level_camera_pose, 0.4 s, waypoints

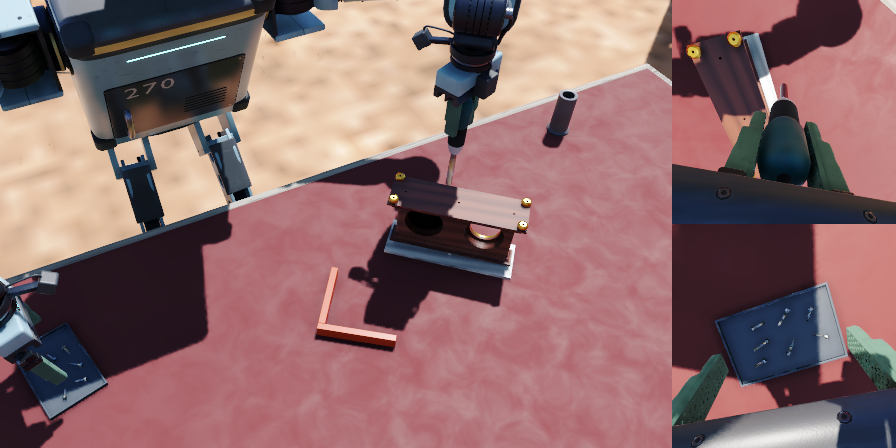R -437 884 543, 20 97 14, 56 1 -83, 110. L 209 725 879, 0 100 0, 69 0 72, 34. Base. Camera 1727, 0 74 67, 100 0 0
R391721386520597514556501417110 L552681470500600500569500572034 B500500500

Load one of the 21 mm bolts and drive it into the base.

R391722386518598513550502413110 L553679469500600500565500576000
